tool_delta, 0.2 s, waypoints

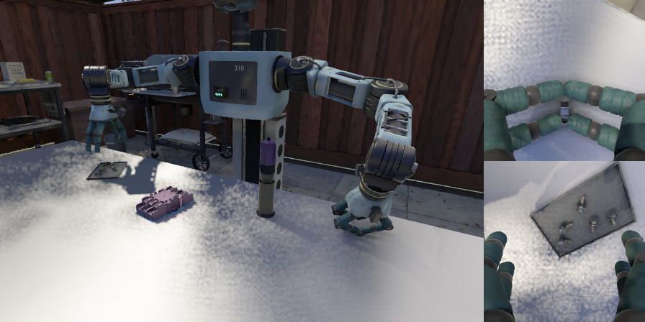R -462 284 954, 0 100 0, -34 0 -94, 112, tips 19 -66 131, 19 66 131, -19 66 131, -19 -66 131. L 268 372 575, 2 91 41, 100 0 -4, 0, tips 19 7 108, 19 -7 108, -19 -10 108, -19 11 108. Base. Camera 375, 0 34 94, 100 -1 0

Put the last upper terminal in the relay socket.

R499500501500501499500t500500500i500500500m500500500r500500500 L500502501500501501500t500500500i500501500m500502499r500498499 B500500500
